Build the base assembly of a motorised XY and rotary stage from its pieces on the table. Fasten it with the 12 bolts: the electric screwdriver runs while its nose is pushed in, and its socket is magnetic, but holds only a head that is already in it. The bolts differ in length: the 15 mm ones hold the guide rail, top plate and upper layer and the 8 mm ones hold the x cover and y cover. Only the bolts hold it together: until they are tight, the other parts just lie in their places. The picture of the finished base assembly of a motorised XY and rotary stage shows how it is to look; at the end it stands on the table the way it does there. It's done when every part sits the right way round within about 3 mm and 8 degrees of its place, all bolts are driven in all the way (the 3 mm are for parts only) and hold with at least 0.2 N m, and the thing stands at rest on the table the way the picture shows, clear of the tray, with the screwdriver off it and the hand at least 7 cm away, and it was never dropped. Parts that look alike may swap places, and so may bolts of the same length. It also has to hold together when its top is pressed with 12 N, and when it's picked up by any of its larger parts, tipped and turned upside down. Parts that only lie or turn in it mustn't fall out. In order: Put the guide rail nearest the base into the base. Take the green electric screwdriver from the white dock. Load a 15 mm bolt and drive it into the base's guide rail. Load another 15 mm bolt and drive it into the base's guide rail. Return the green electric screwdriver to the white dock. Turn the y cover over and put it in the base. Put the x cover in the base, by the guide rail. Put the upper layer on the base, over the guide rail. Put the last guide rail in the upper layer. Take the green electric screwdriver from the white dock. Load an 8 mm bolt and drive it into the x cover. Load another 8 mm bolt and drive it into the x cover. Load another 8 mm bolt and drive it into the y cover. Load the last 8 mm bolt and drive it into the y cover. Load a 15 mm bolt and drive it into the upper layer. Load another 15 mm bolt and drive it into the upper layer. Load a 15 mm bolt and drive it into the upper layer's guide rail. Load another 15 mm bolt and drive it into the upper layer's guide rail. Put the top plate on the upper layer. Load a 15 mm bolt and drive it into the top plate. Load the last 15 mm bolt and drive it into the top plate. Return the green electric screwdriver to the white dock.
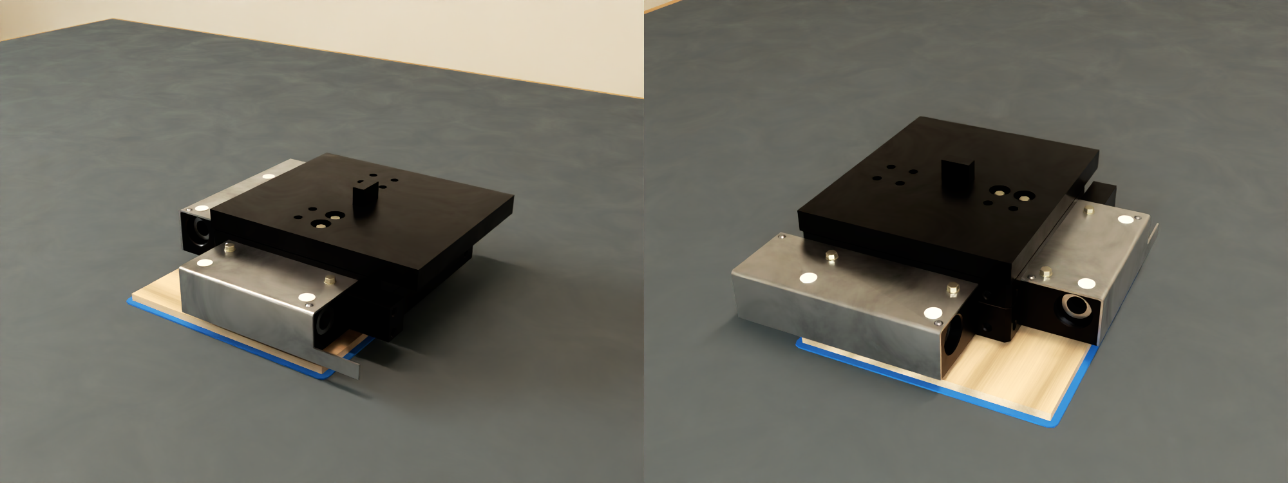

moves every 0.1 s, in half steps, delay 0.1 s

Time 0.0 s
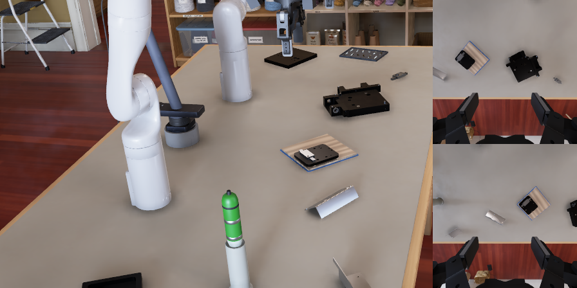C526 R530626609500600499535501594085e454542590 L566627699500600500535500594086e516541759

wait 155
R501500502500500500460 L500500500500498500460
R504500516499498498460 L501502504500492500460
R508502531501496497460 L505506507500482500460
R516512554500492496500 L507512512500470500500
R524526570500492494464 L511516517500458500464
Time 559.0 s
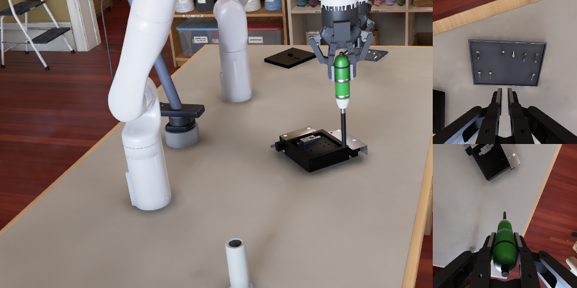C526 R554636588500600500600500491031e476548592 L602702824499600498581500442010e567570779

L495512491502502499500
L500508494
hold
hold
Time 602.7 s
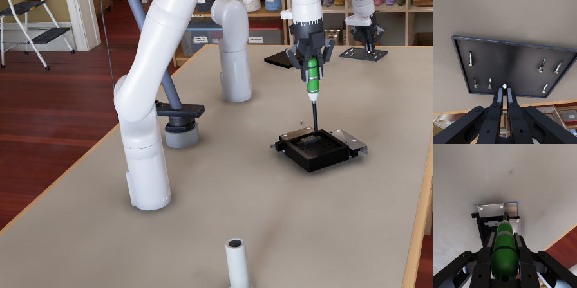C526 R545665664502600500594498533031e490553616 L617711838517595527415500552006e559571802

hold
hold
hold
hold
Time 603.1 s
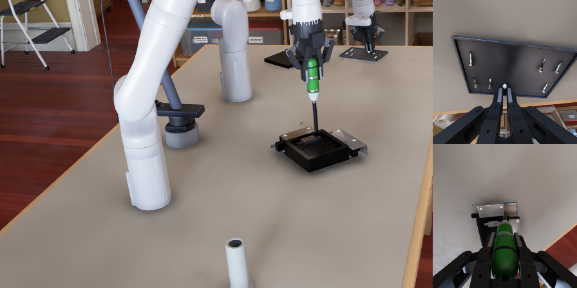C526 R545665664503600500594498533031e490553615 L617710838517595527415500552006e559571802

hold
R492518497
R492516497
R496510500
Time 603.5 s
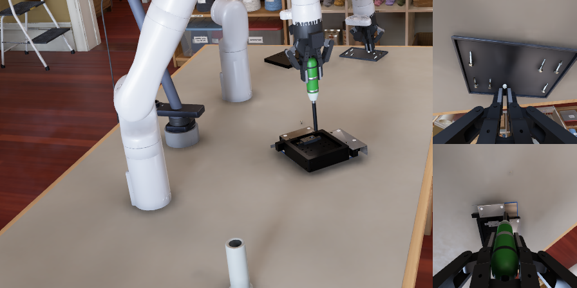C526 R545665664502600500594498533031e490553615 L617711838517595527415500552006e559571802

R495496498
R496480500
R496466500
R501454502
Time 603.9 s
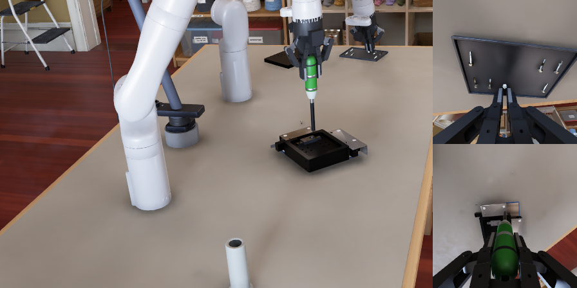C526 R544663664500600499594501533031e490554615 L617711838517595527415500552006e559571802

R500462500
R499480498
R499492498
hold
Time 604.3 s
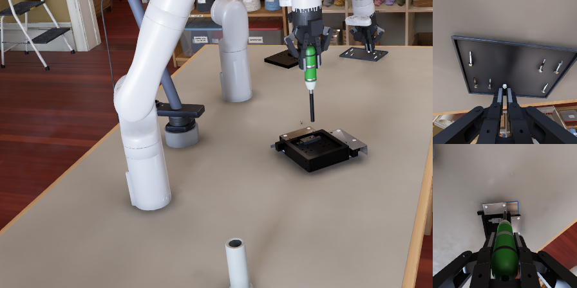C526 R544656663500600499594501533031e488552615 L617711838517595527415500552006e559571802

hold
R501498502
hold
hold
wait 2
